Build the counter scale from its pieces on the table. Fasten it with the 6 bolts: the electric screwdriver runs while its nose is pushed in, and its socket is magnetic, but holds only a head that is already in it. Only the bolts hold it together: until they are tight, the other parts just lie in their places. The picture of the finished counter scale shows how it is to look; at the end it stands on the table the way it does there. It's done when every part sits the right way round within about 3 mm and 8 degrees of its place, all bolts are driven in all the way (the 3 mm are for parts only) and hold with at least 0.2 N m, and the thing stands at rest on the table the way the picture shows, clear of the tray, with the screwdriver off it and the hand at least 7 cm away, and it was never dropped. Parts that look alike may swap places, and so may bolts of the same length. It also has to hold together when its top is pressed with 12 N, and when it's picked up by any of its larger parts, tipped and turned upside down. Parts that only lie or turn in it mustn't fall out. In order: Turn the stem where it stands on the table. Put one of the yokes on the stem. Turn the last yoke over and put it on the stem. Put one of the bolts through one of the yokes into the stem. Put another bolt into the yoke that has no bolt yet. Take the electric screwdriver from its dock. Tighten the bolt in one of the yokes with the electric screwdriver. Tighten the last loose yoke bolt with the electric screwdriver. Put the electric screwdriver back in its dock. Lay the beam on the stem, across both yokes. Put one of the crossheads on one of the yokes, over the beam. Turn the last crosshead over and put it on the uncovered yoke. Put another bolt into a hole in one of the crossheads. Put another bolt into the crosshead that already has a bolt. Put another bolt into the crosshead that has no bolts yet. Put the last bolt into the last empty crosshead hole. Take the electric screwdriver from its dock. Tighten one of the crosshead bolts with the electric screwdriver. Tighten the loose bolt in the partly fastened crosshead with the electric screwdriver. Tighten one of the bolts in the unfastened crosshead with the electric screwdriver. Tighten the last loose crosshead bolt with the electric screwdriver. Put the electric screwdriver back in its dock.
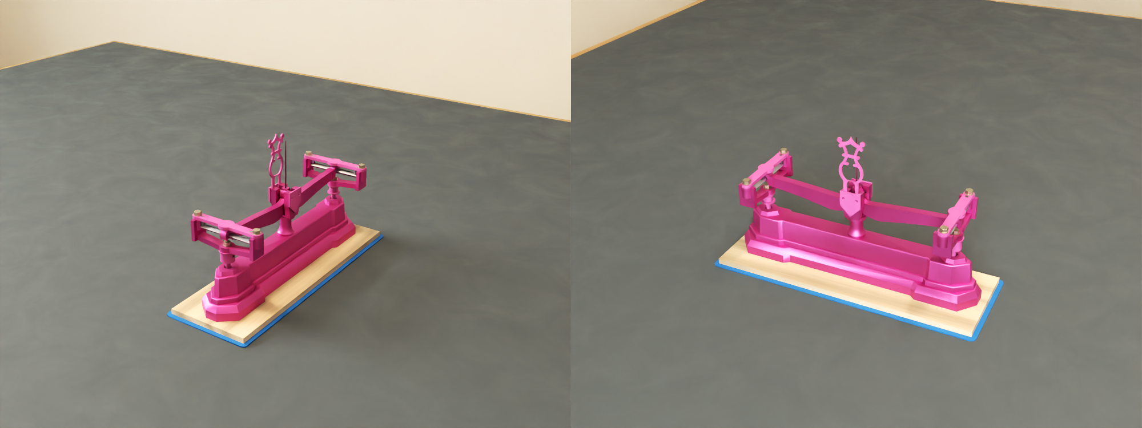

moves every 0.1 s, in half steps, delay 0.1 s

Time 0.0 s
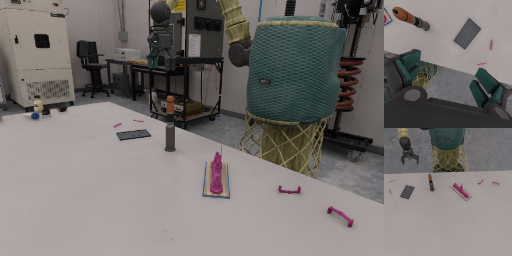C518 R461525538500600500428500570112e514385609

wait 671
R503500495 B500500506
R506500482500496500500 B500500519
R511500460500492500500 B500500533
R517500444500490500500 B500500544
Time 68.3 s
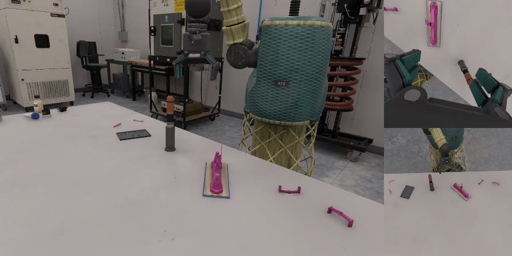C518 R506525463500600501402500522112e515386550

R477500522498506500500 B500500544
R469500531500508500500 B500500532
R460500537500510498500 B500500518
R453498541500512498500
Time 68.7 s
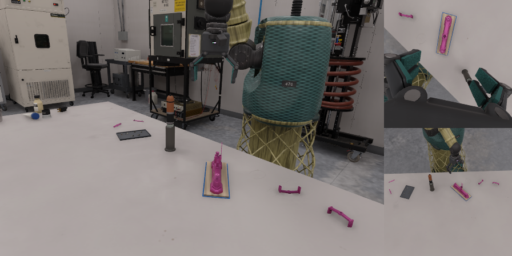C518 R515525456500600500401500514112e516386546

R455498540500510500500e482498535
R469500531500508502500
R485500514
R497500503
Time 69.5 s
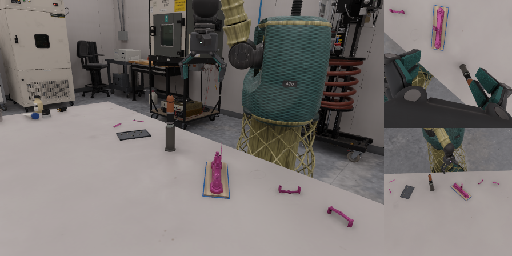C518 R506525463500600500402500521112e514385551

hold
hold
hold
hold
hold
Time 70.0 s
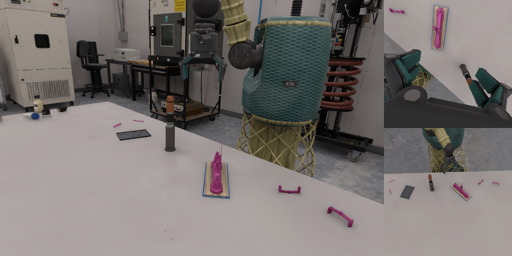C518 R506525463500600500402500521112e514385551

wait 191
R499506496500504500500
R497516488502508500500
R498532476502514501500
R497550464502524501500
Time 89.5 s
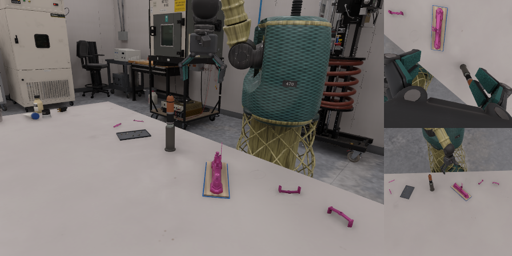C518 R505527461500600501403500525112e515386545

R497564455504532501500
R495574450504538501490
R494580446502542501500
R494576446500544502471
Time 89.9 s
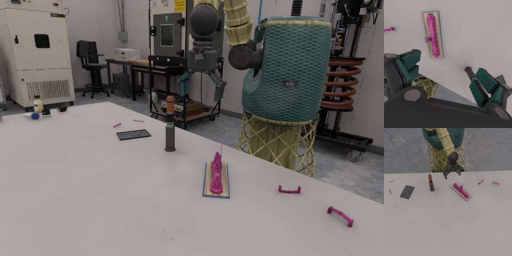C518 R504542451500600505413497549103e520393521

R495568448498544500500
R496562452496544501470
R496558458497542503500
R497556464497538503467
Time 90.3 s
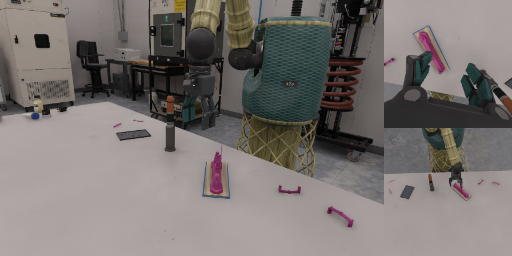C518 R503558440500600504434497575056e524403502

R499552465496536501500
R497550466496536501470
R495550462496536501500e504542450
R496554462498538500484
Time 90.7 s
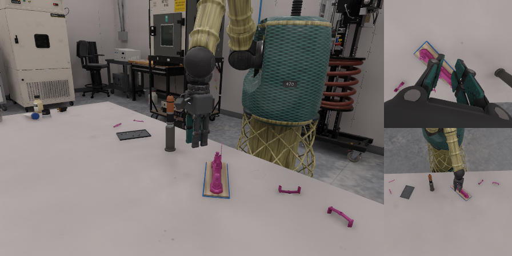C518 R502569432500600503458498591009e526412490

R498558459498540500500
R501564456496544501500
R499566457496542501500
R496568462498538500500
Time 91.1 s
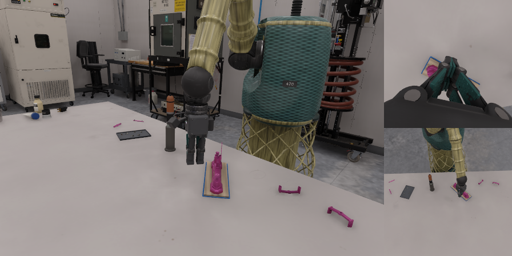C518 R502583423501600501489499599000e529424477

R495558472499526502500
R498546482499516502500
R502526491498508500500
R501514498
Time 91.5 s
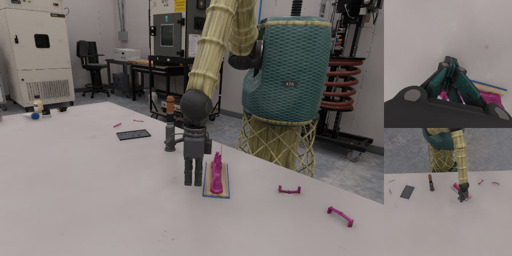C518 R501595417500600501507499600000e531434469

R502506501498500500500
R502502501
hold
hold
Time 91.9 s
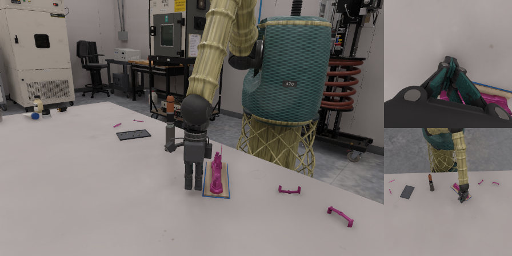C518 R502596417500600500508500600000e531434469

hold
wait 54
R500502500
R500504500
R502508501
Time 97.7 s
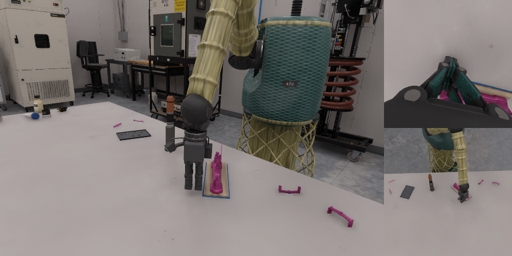C518 R502597417500600500508500600000e530435469

R502512501
R506512499
R507510496500498500500
R511506495500494500500
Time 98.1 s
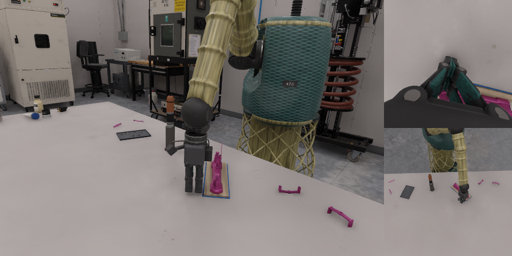C518 R502599417500600500507500600000e531436468

R515502494500488500500
R519500493500484500500
R526500489500480500500
R536500487500476498500
